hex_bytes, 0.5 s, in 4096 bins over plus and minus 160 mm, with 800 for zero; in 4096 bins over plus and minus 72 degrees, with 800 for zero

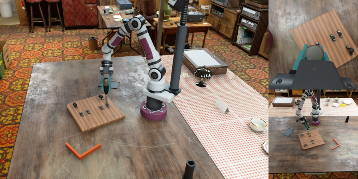R -150 786 1269, -1 87 -49, -100 -1 1, 32. Camera 932, 2 52 85, 100 -3 0

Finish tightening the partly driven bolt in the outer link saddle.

9687886F2800800800FFC
